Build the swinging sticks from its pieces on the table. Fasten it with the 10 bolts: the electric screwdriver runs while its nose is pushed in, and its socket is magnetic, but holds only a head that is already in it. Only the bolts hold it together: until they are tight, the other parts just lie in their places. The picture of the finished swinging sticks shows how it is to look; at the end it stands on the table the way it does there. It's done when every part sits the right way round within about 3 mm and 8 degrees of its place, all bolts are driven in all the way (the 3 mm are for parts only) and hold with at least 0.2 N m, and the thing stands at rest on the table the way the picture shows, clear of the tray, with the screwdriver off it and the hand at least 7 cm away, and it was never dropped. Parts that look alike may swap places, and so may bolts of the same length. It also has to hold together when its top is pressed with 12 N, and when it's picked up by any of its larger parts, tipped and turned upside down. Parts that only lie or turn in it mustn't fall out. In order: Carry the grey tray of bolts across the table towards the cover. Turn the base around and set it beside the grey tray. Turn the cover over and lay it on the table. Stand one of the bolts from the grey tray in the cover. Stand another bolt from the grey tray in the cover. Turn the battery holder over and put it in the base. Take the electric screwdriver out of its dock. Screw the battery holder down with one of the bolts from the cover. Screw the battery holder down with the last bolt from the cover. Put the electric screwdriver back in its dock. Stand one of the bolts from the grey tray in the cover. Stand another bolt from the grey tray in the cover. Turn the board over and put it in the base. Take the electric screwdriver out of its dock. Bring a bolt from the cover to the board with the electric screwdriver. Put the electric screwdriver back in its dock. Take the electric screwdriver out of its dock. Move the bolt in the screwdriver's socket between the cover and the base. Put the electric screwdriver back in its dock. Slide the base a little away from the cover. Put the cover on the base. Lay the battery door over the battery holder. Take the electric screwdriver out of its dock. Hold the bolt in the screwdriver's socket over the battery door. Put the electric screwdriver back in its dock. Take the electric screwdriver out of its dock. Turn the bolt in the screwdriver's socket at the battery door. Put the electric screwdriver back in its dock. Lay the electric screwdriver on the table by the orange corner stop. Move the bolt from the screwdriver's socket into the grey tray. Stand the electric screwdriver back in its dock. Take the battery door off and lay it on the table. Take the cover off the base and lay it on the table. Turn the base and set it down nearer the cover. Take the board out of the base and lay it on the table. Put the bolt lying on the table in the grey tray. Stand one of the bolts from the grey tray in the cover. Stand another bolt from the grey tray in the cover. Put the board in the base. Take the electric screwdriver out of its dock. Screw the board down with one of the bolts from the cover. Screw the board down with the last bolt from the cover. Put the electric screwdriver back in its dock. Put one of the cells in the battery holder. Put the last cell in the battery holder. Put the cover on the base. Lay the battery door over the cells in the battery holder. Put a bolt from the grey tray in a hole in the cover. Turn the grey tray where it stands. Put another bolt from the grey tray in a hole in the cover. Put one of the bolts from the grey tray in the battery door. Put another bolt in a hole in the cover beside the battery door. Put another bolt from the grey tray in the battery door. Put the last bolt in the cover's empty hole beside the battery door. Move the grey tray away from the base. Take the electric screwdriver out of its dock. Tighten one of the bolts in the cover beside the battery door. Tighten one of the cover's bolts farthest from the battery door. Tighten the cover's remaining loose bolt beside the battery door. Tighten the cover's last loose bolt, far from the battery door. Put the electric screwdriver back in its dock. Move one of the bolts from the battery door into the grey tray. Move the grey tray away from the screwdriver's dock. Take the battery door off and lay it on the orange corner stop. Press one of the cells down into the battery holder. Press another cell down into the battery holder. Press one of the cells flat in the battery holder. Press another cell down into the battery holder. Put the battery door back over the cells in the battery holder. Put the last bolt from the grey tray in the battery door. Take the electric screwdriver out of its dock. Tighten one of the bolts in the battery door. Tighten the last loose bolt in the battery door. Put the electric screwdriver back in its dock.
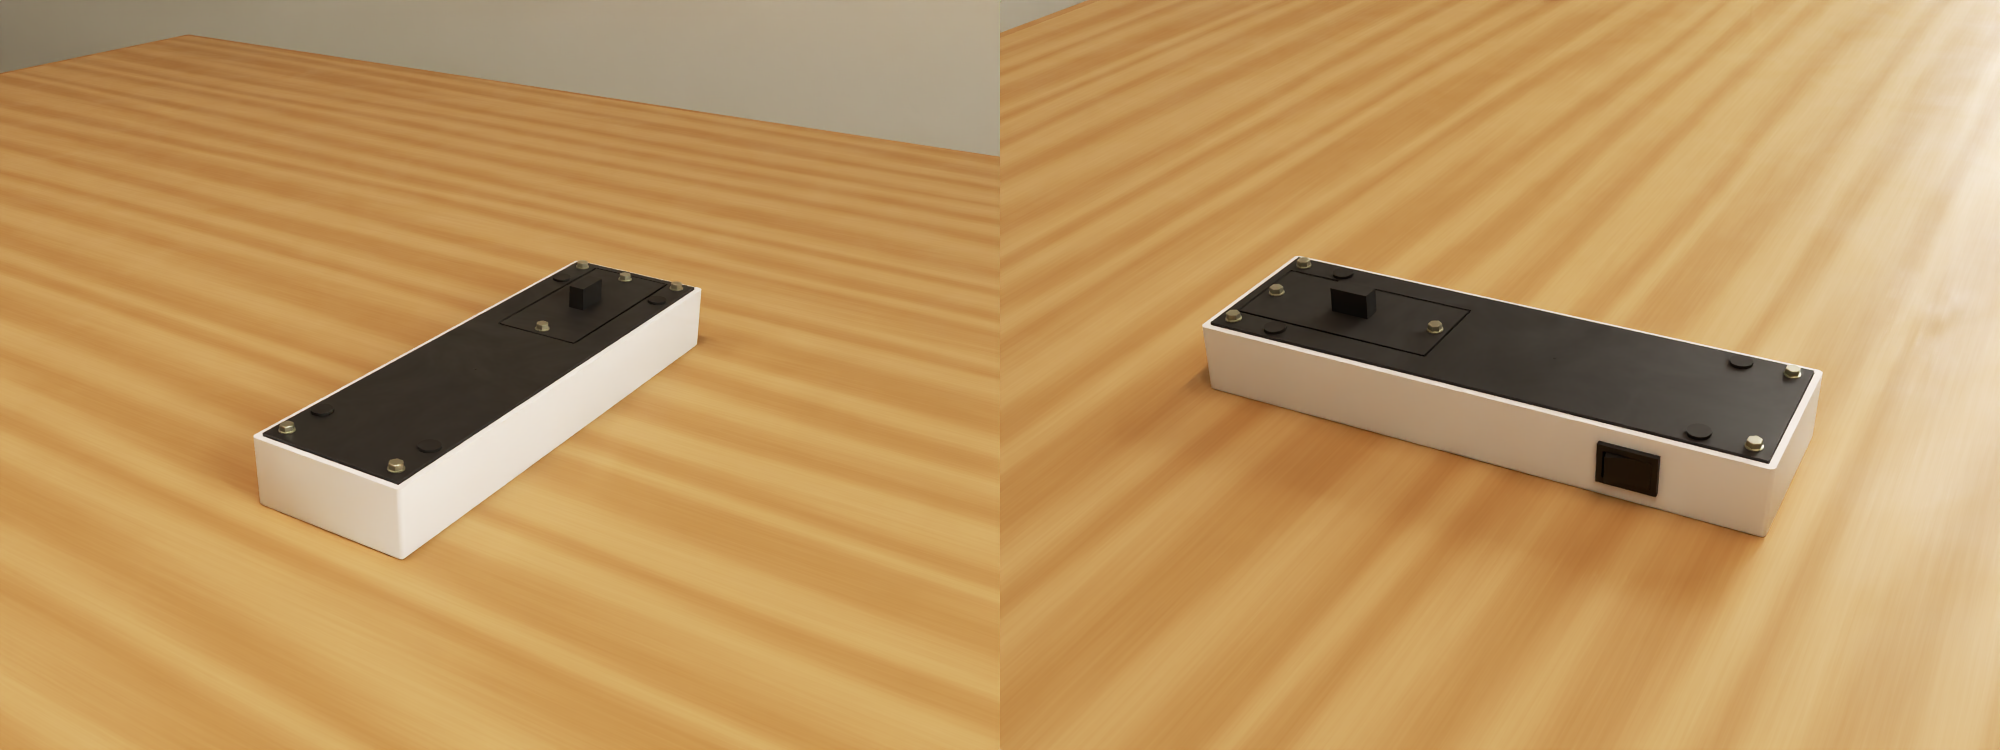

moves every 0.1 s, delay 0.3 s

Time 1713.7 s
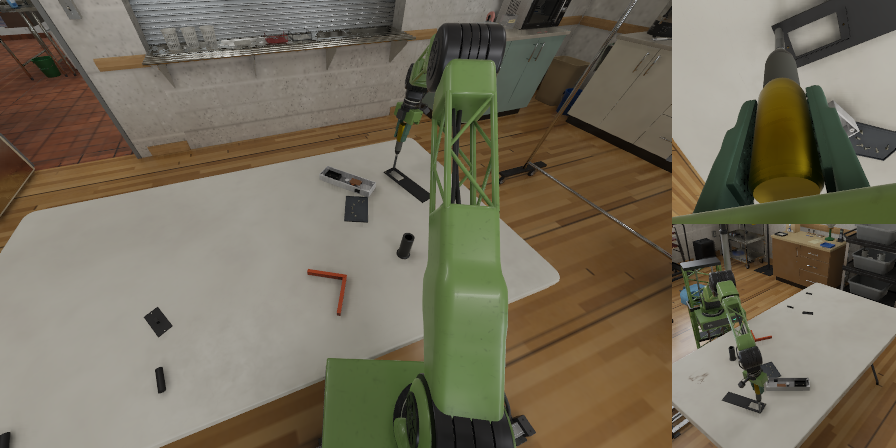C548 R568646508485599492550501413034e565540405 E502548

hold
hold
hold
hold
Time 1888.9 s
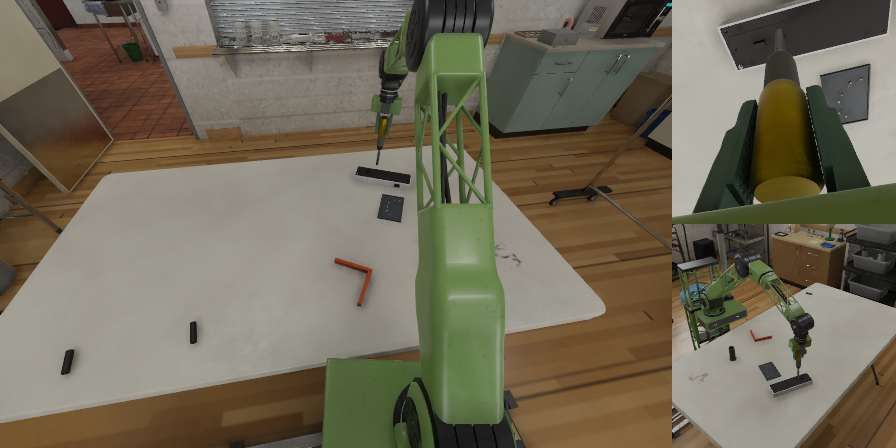C548 R546633495495599486597501475034e549526397 E502548

hold
hold
hold
hold
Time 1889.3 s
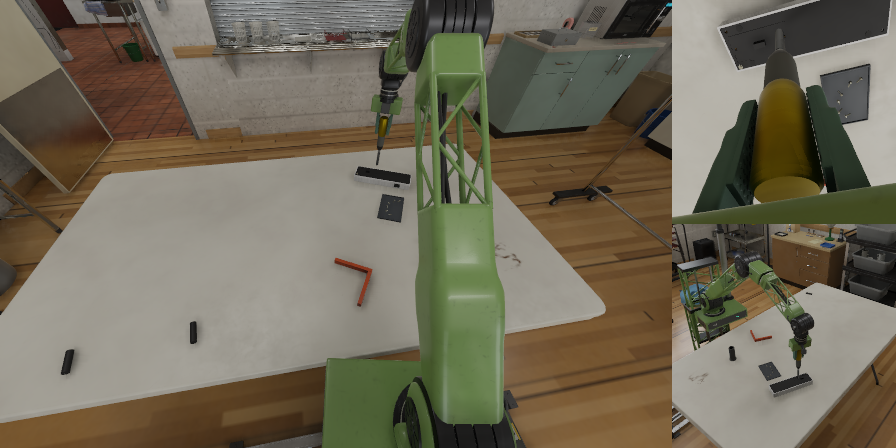C548 R546633495495599486597501475034e549526397 E502548

hold
hold
hold
hold
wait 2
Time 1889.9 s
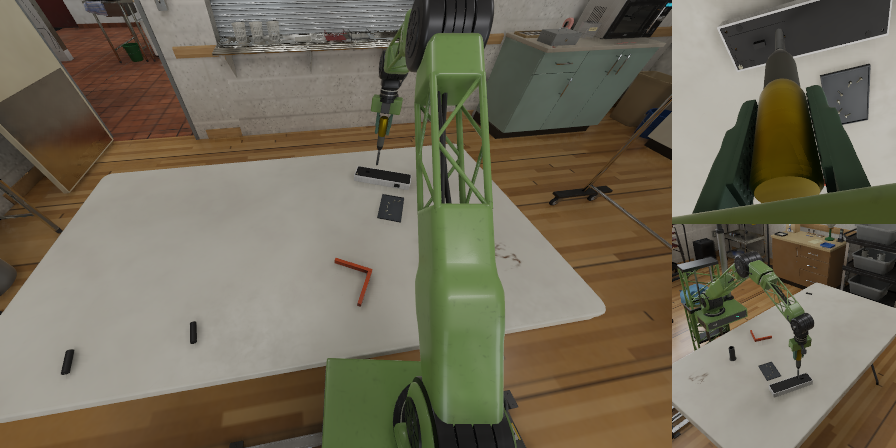C548 R546633495495599486597501475034e549526397 E502548

hold
hold
hold
hold
hold
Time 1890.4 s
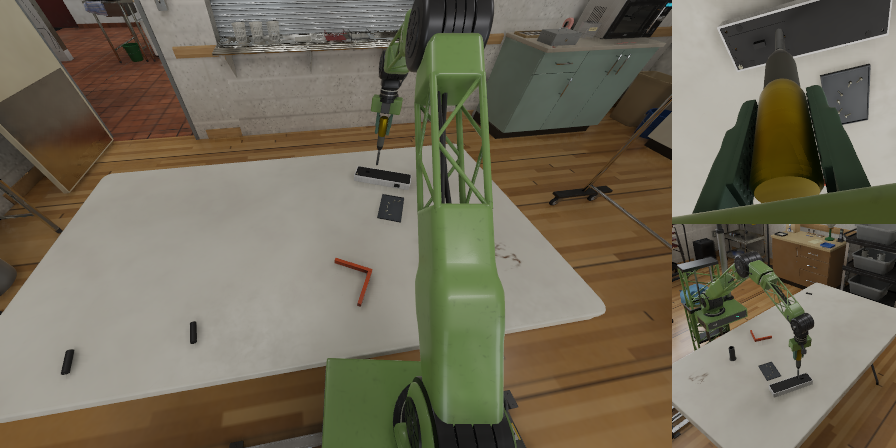C548 R546633495495599486597501475034e549526397 E502548

hold
hold
hold
hold
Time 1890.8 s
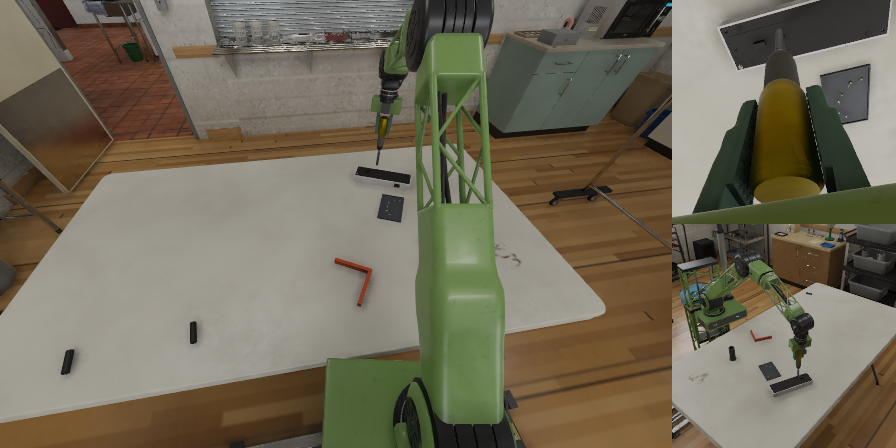C548 R546633495495599486597501475034e549526397 E502548

hold
hold
hold
hold
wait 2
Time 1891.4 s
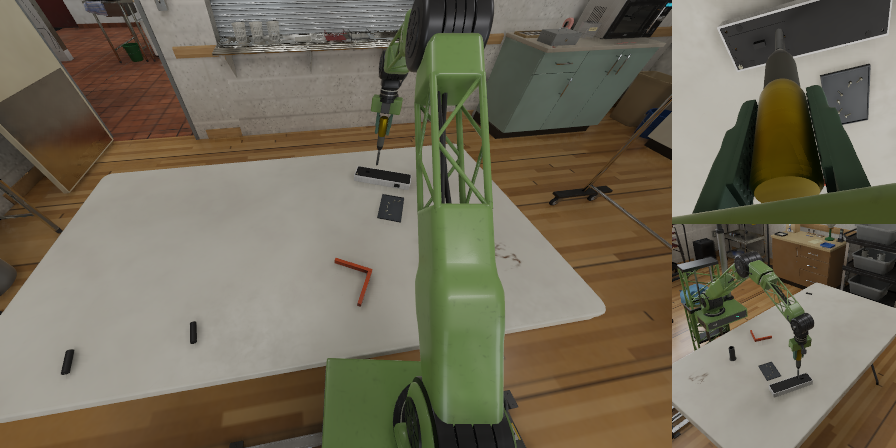C548 R546633495495599486597501475034e549526397 E502548

hold
hold
hold
hold
hold
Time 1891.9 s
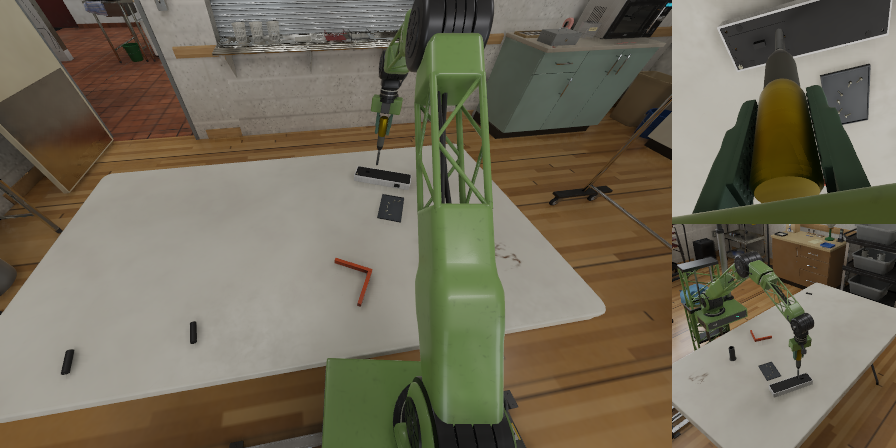C548 R546633495495599486597501475034e549526397 E502548

hold
hold
R500499499
R500503494
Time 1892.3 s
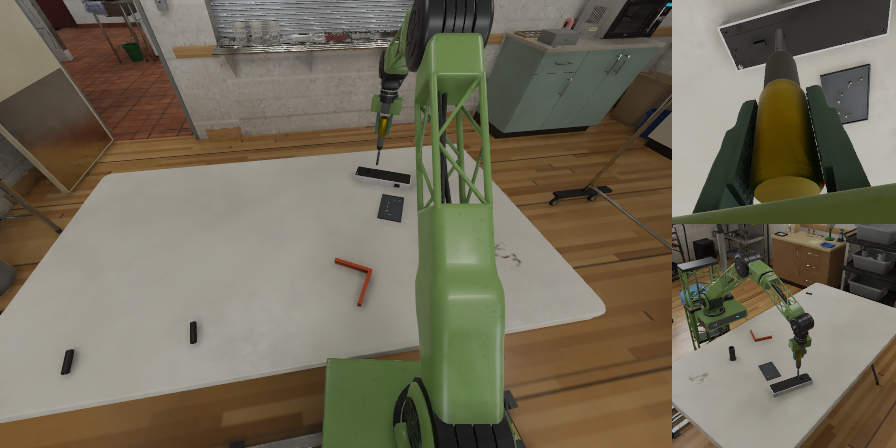C548 R546633495495599486597501475034e549526397 E502548

R500508488
R501510488
R501508490
R500506494
R500504497
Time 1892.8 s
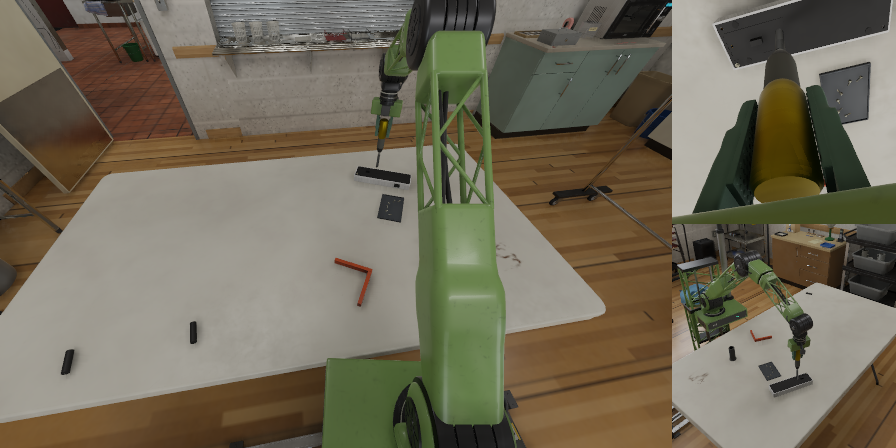C548 R546636493495599486597501475034e549525395 E502548

R500503499
hold
R499499500
hold
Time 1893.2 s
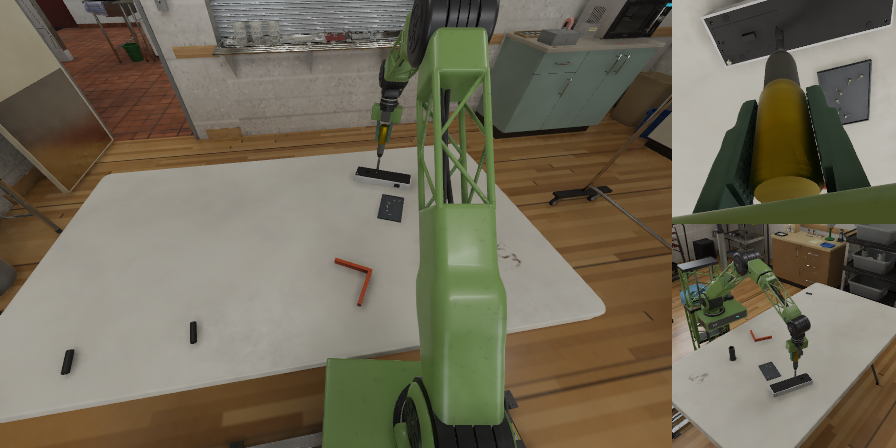C548 R546639490495599486597501475034e549524395 E502548

hold
hold
hold
hold
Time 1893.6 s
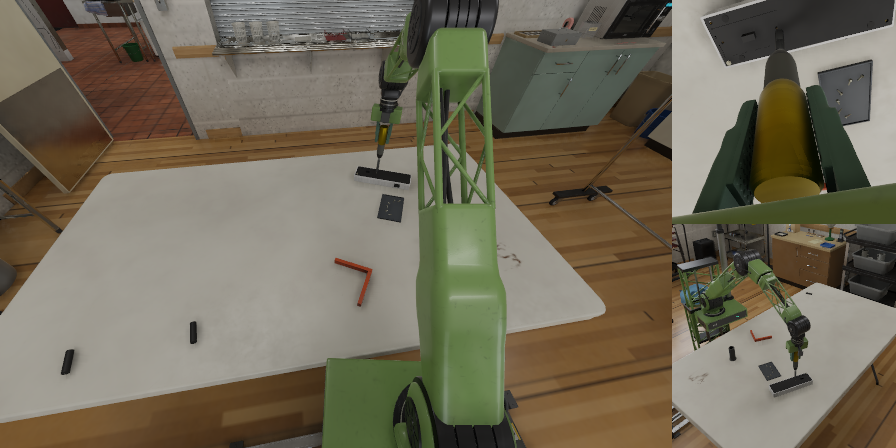C548 R546640490495599486597501475034e549524395 E502548

hold
hold
hold
hold
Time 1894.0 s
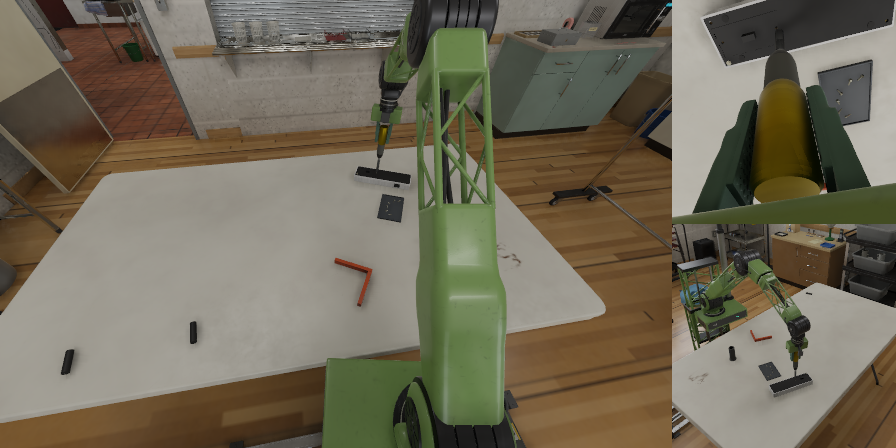C548 R546640490495599486597501475034e549524395 E502548

hold
hold
hold
hold
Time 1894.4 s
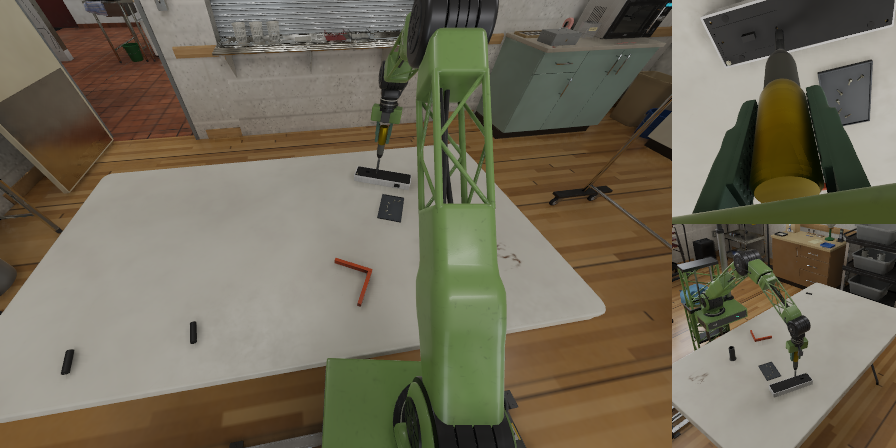C548 R546640490495599486597501475034e549524395 E502548

hold
hold
hold
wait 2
R500499501
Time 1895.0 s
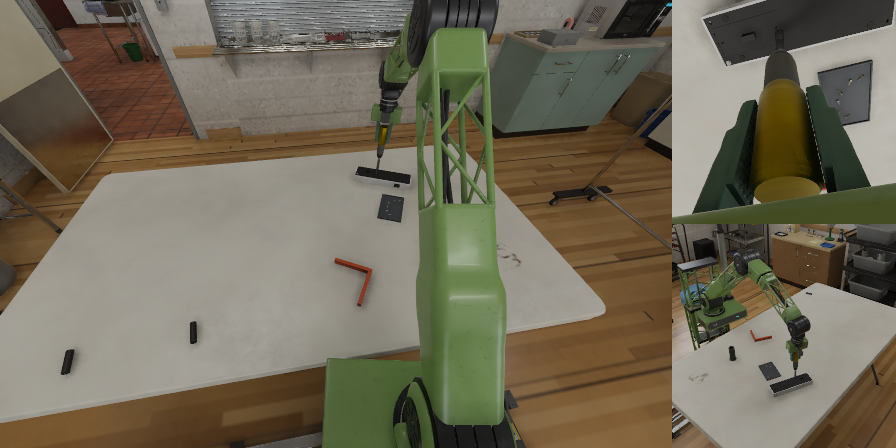C548 R546640490495599486597501475034e549524395 E502548

R501499501
hold
hold
hold
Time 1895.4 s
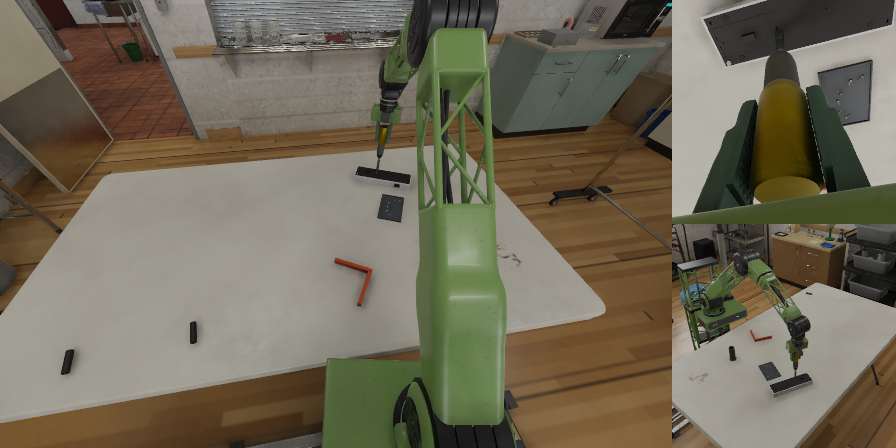C548 R546640490495599486597501475034e549524395 E502548

hold
hold
hold
hold
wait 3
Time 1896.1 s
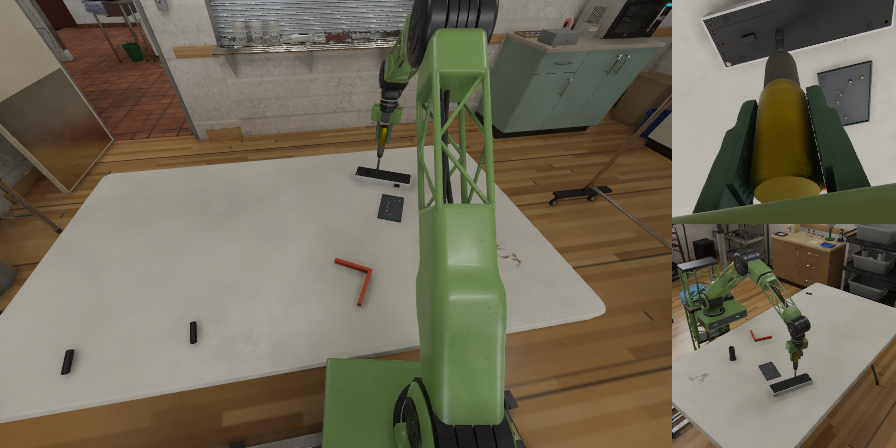C548 R546640490495599486597501475034e549524395 E502548

R499499500
hold
hold
hold
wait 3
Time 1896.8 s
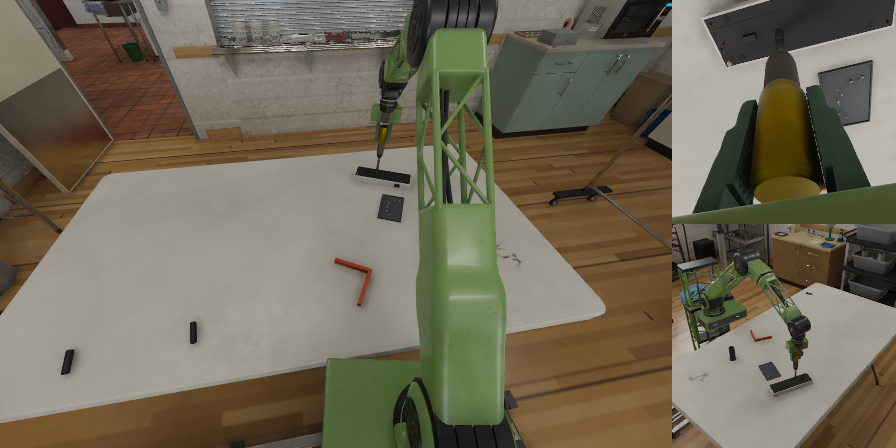C548 R546640490495599486597501475034e549524395 E502548

hold
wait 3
R500500501
hold
hold
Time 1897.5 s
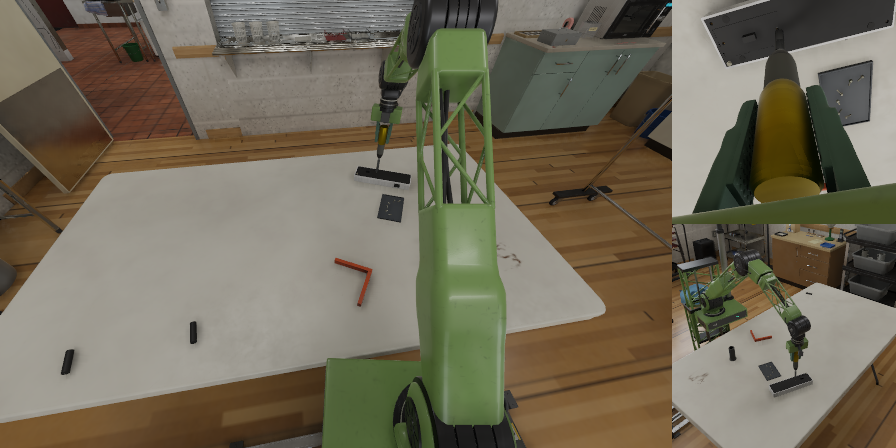C548 R546640490495599486597501475034e549524395 E502548

hold
hold
hold
hold
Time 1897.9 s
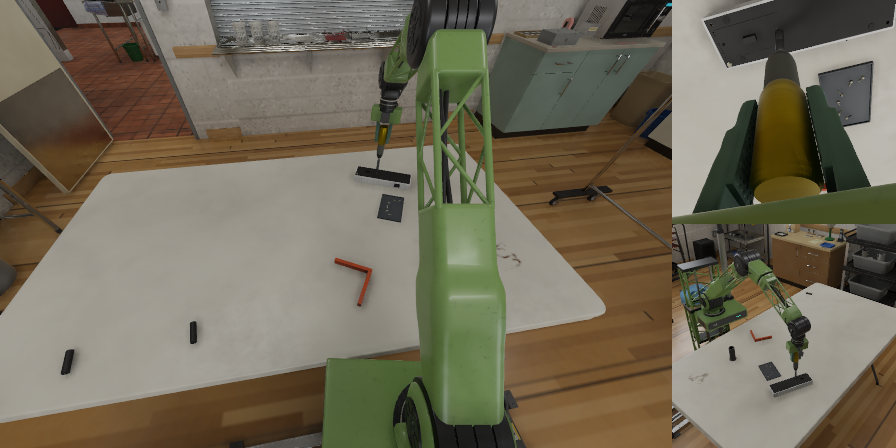C548 R546640490495599485597501475034e549525395 E502548

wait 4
R501499500
hold
hold
R500499499
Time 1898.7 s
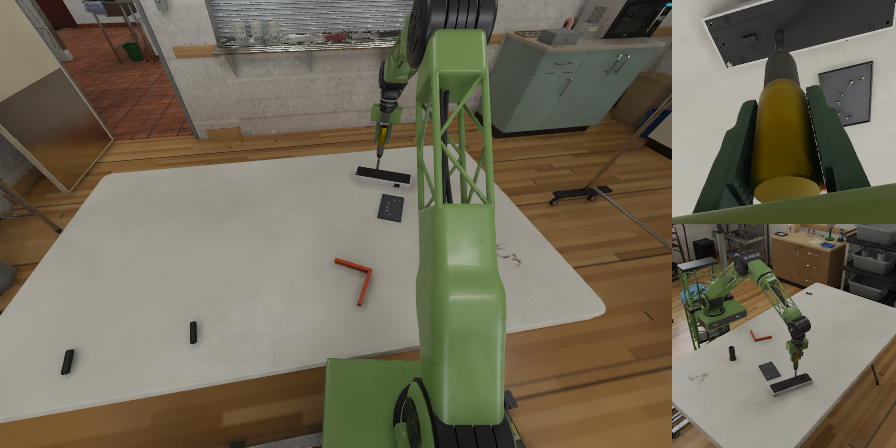C548 R546640490495599486597501475034e549524395 E502548

hold
hold
hold
hold
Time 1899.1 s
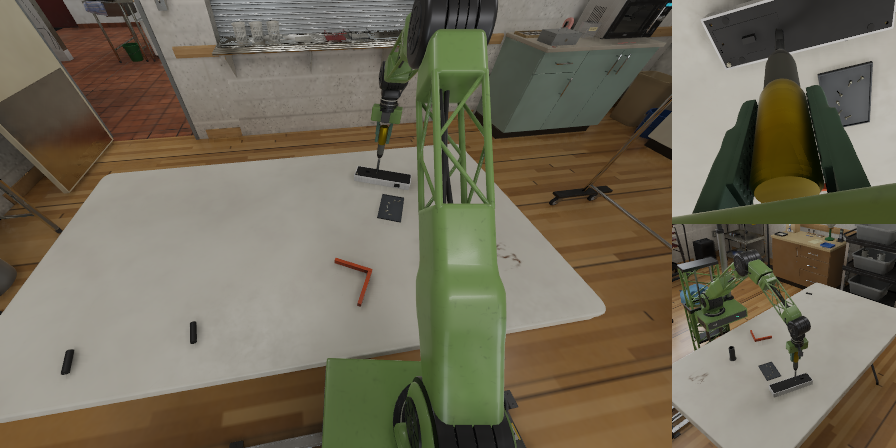C548 R546640490495599486597501475034e549524395 E502548

hold
hold
hold
hold
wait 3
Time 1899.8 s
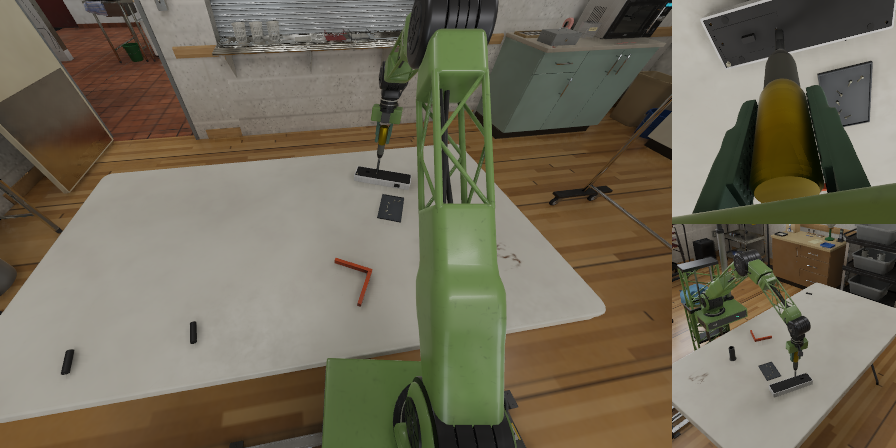C548 R546640490495599486597501475034e549524395 E502548

hold
hold
hold
hold
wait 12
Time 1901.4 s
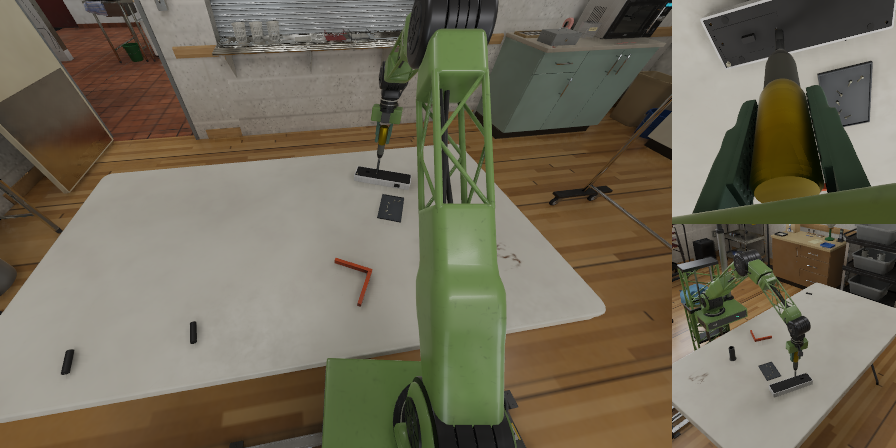C548 R546640490495599486597501475034e549524395 E502548

hold
hold
hold
hold
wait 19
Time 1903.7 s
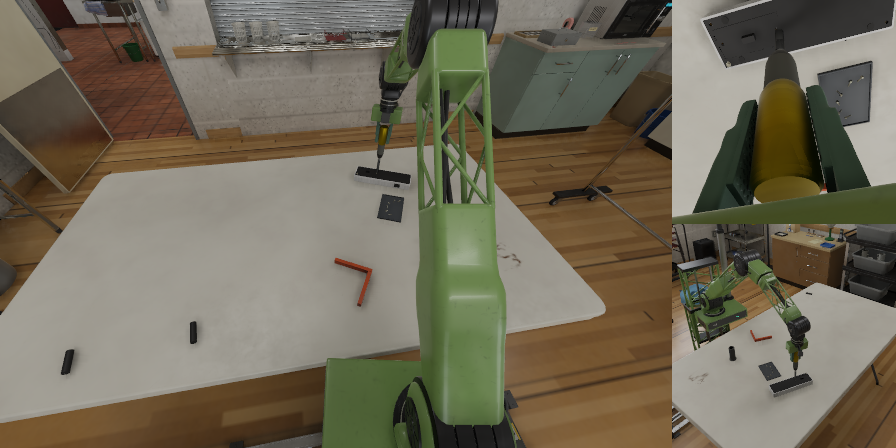C548 R546640490495599486597501475034e549524395 E502548

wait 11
R499499500
hold
R499499500
hold
hold
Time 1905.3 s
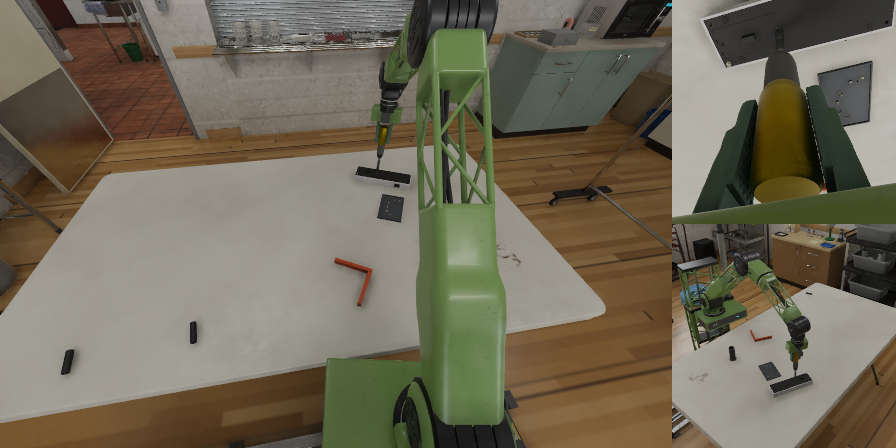C548 R546640490495599486597501474034e549524395 E502548

hold
hold
hold
hold
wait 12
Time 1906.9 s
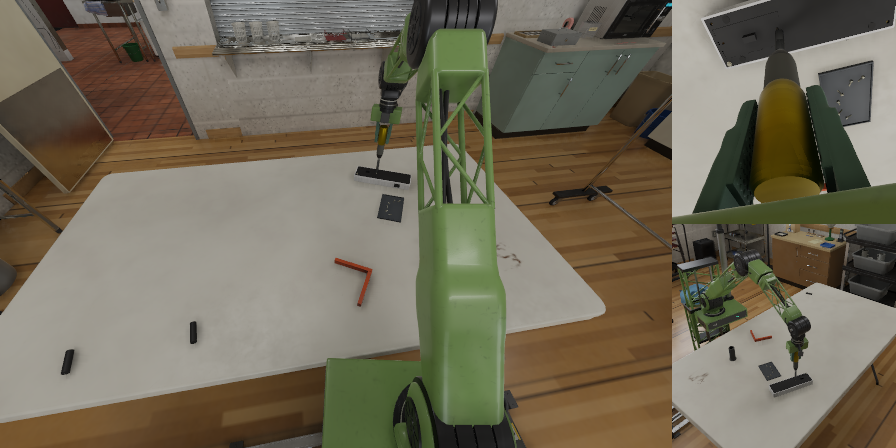C548 R545640490495599486597501475034e549524395 E502548

hold
hold
hold
hold
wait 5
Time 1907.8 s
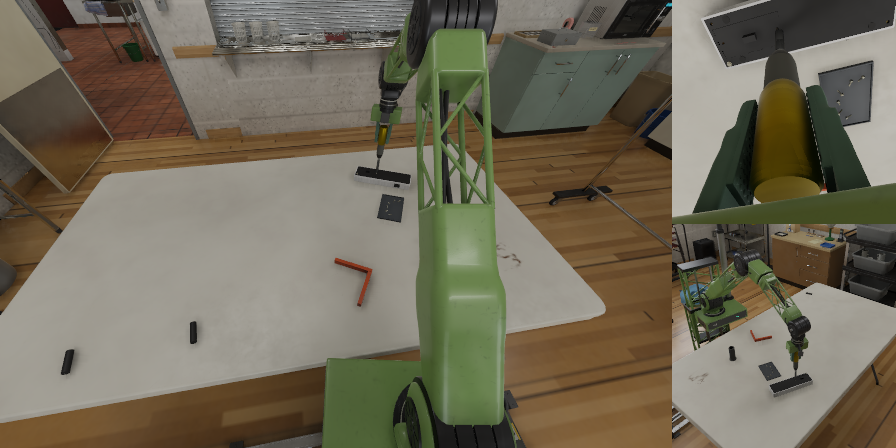C548 R545640490495599486597501475034e549524395 E502548

hold
hold
hold
hold
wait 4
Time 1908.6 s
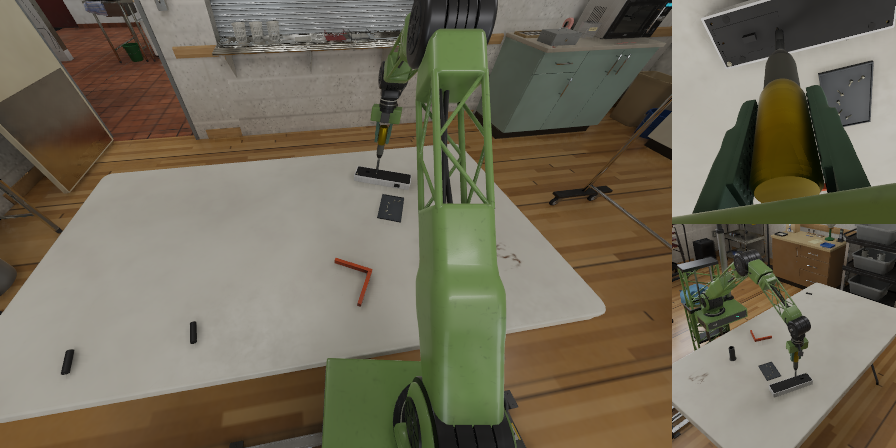C548 R545640490495599486597501475034e549524395 E502548

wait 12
R500500499
R500501499
R500501500
hold
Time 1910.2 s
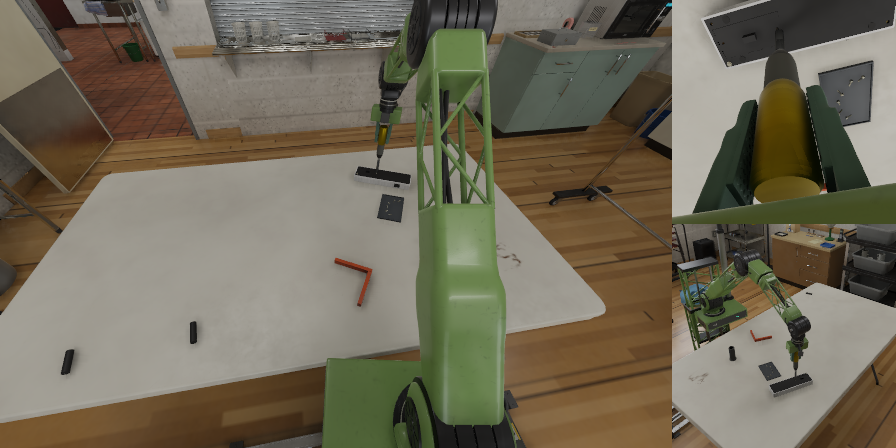C548 R545640490495599486597501475034e549524395 E502548

hold
hold
hold
hold
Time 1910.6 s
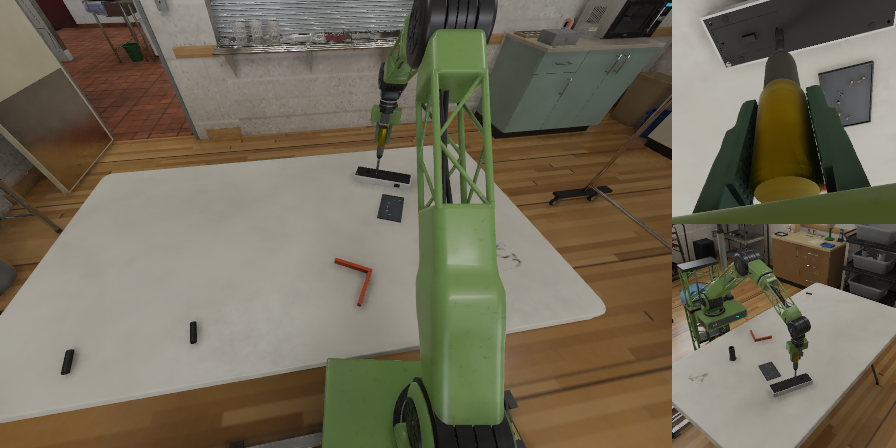C548 R545641490495599485597501475034e549525395 E502548

hold
hold
hold
hold
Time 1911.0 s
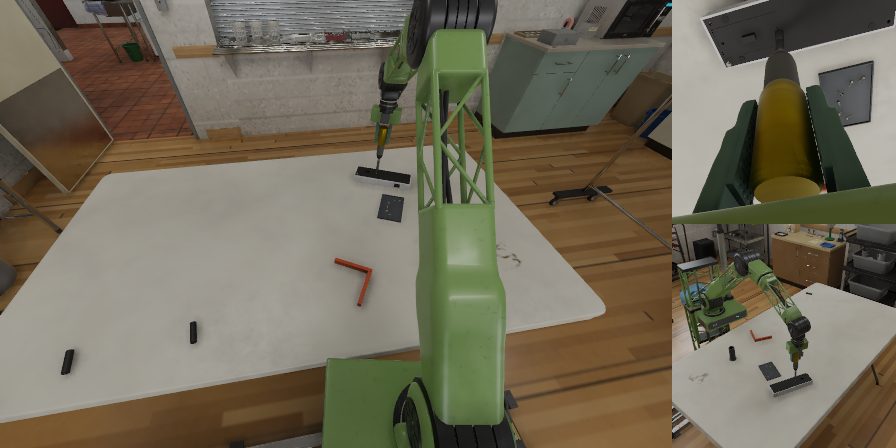C548 R545641490495599485597501475034e549525395 E502548

hold
hold
hold
hold
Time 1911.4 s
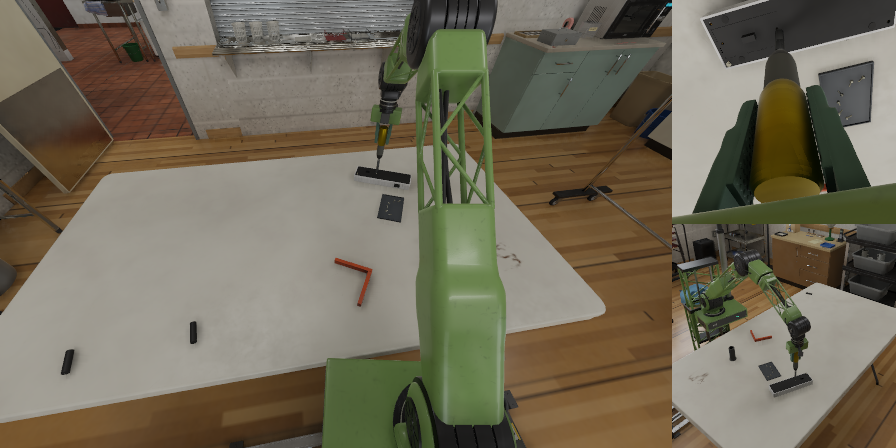C548 R545641490495599485597501475034e549525395 E502548

hold
hold
hold
hold
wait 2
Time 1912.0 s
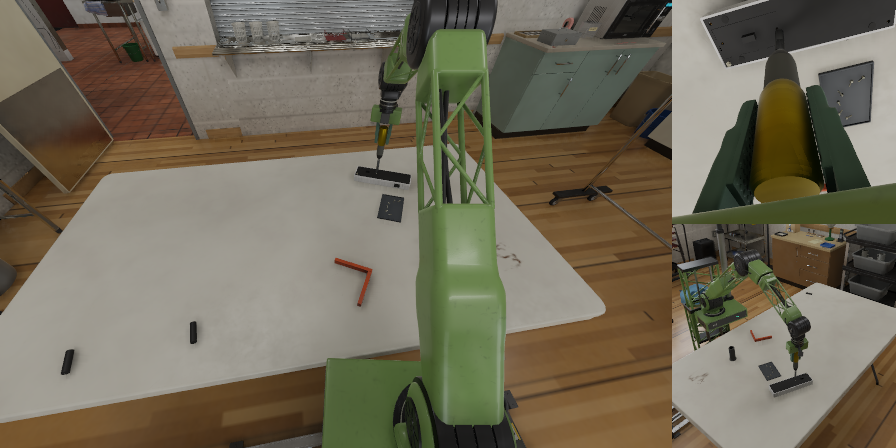C548 R545641490495599485597501475034e549525395 E502548

hold
hold
hold
hold
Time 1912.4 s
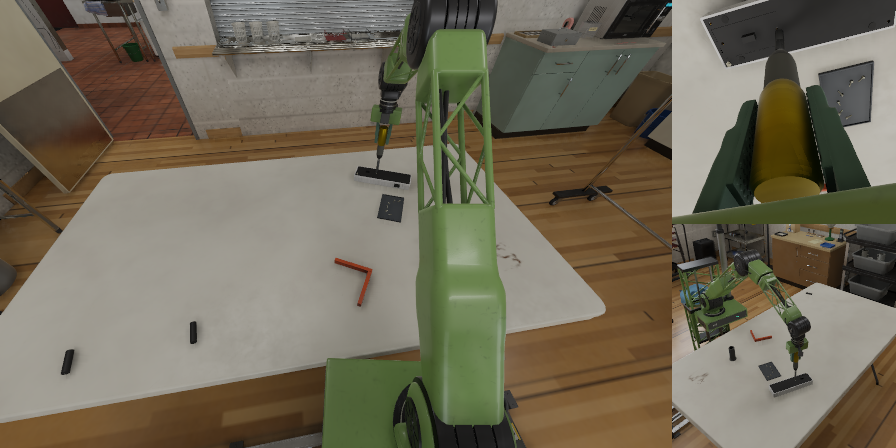C548 R545641490495599485597501475034e549525395 E502548

hold
hold
hold
hold
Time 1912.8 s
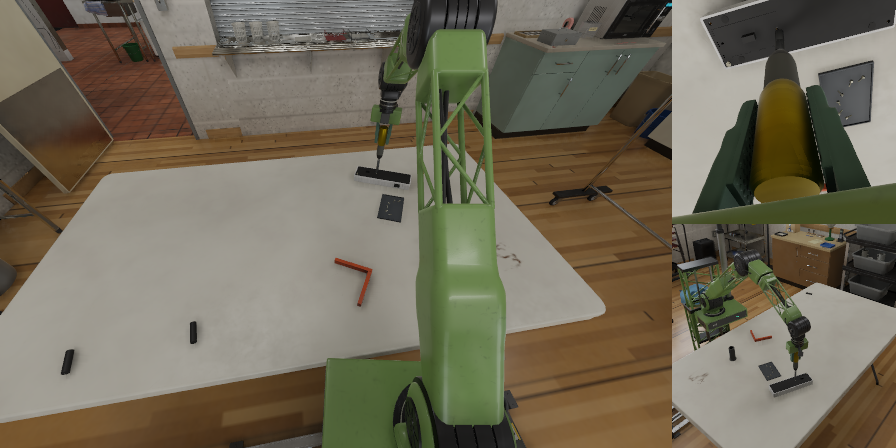C548 R545641490495599485597501475034e549525395 E502548

hold
hold
hold
hold
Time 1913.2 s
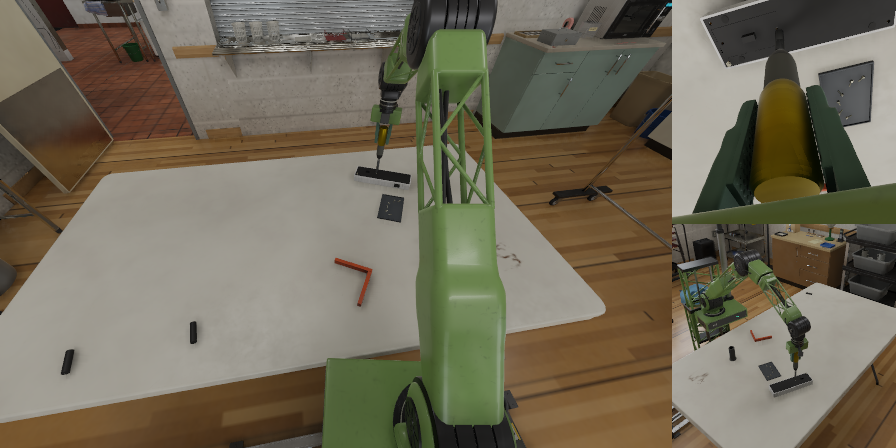C548 R545641490495599485597501475034e549525395 E502548

hold
hold
hold
hold
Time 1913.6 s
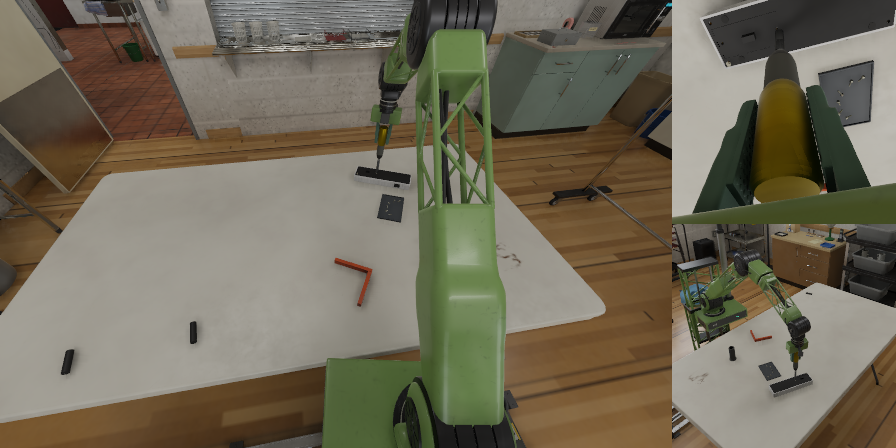C548 R545641490495599485597501475034e549525395 E502548

hold
hold
hold
hold
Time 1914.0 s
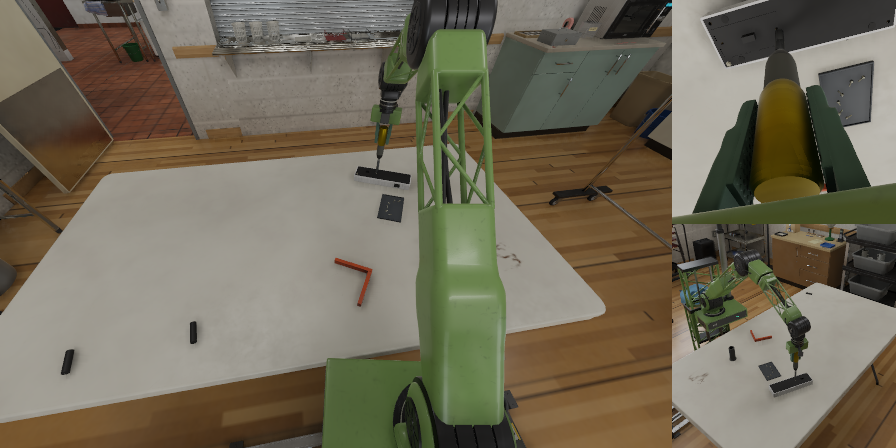C548 R545641490495599485597501475034e549525395 E502548

hold
hold
hold
hold
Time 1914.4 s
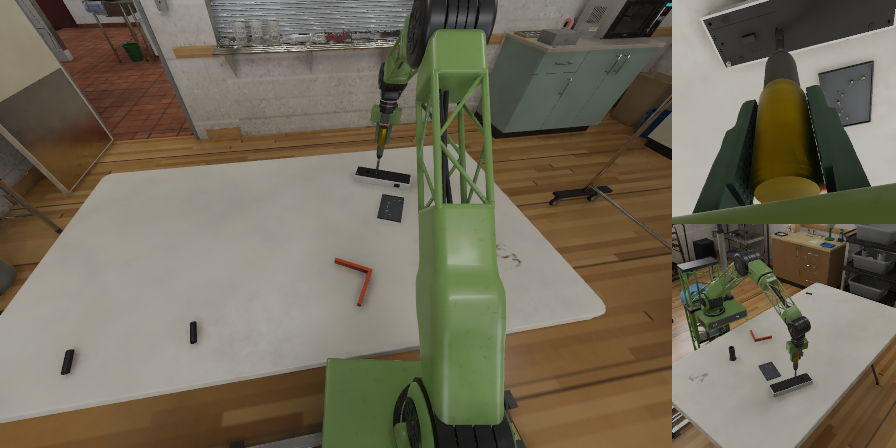C548 R545641490495599485597501475034e549525395 E502548

hold
hold
hold
hold
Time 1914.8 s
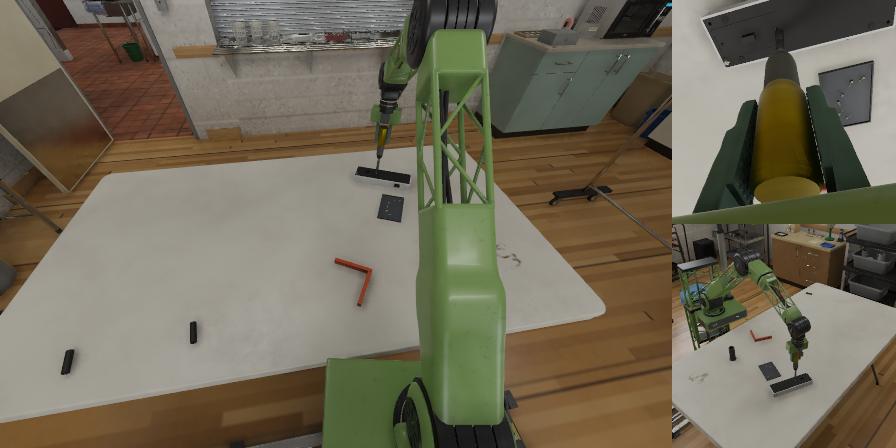C548 R545641490495599485597501475034e549525395 E502548

hold
hold
hold
hold
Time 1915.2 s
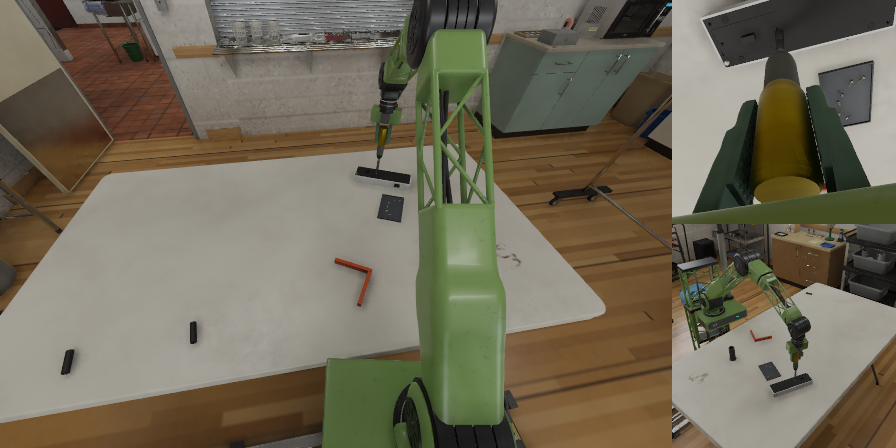C548 R545641490495599485597501475034e549525395 E502548

hold
hold
hold
hold
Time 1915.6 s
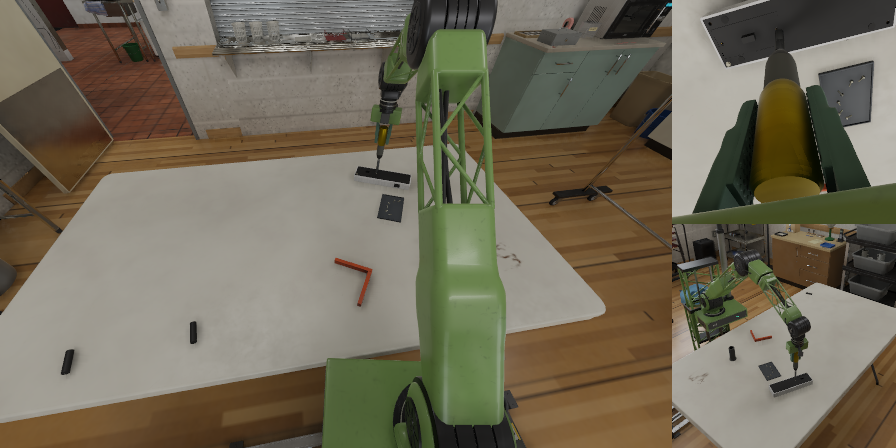C548 R545641490495599485597501475034e549525395 E502548

hold
hold
hold
hold
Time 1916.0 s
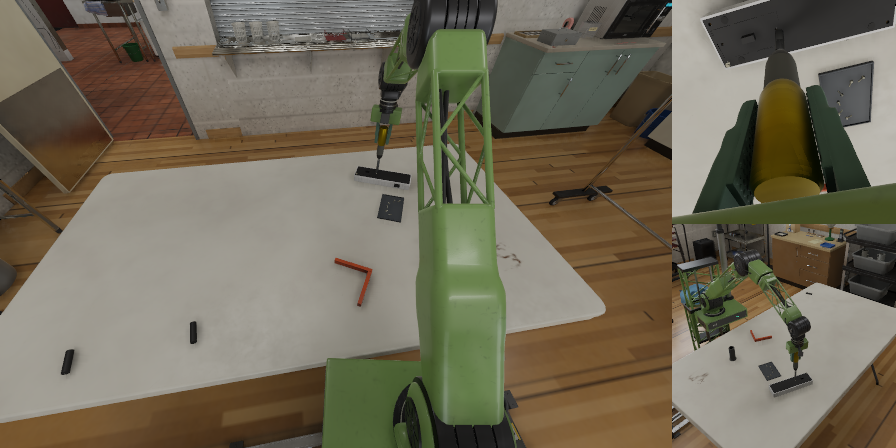C548 R545641490495599485597501475034e549524395 E502548

hold
hold
hold
hold
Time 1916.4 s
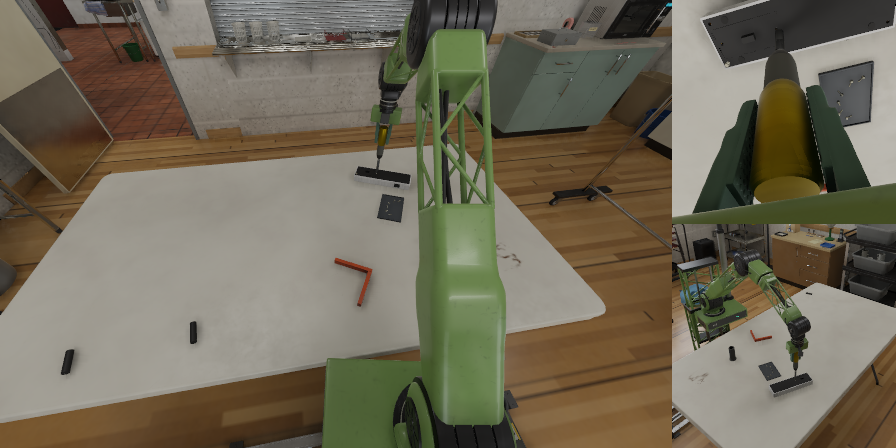C548 R545641490495599485597501475034e549525395 E502548

hold
hold
hold
hold
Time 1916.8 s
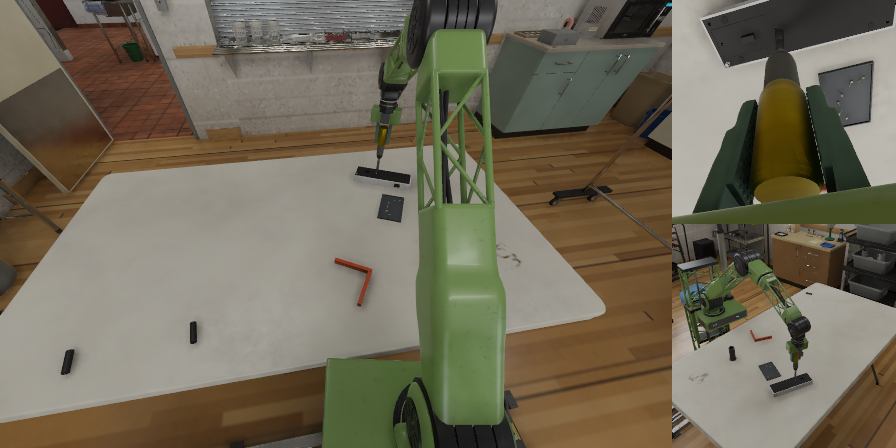C548 R545641490495599485597501475034e549525395 E502548

hold
hold
hold
hold
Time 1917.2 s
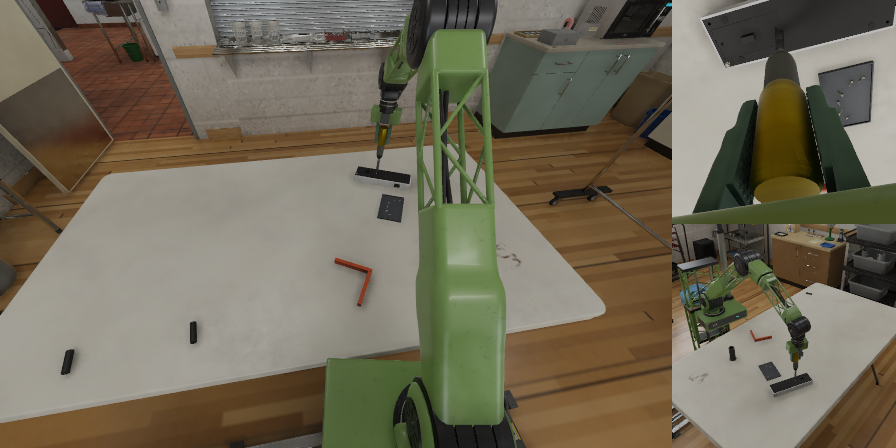C548 R545641490495599485597501475034e549525395 E502548

hold
hold
hold
hold
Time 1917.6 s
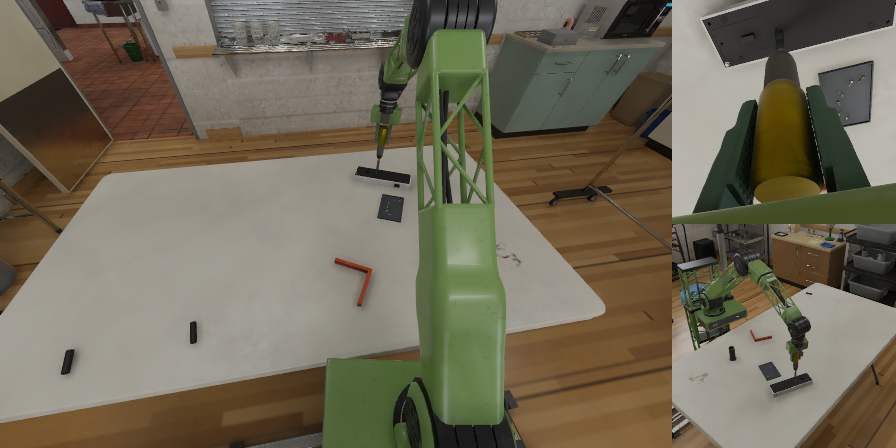C548 R545641490495599485597501475034e549525395 E502548

hold
hold
hold
hold
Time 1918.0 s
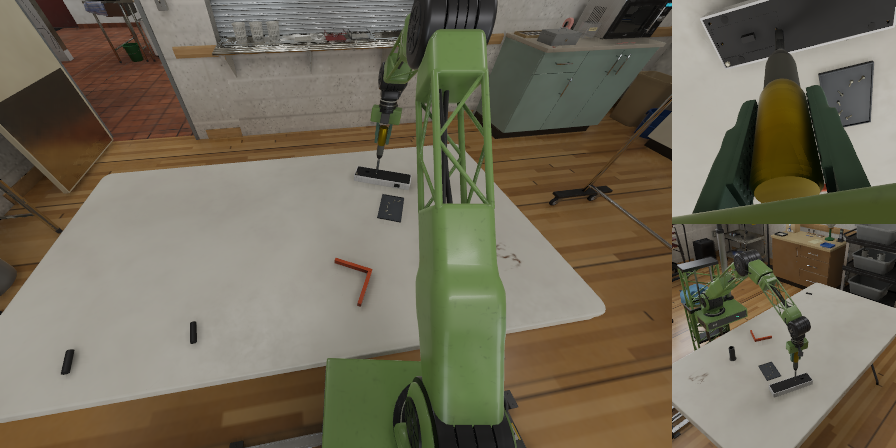C548 R545641490495599485597501475034e549525395 E502548

hold
hold
hold
hold
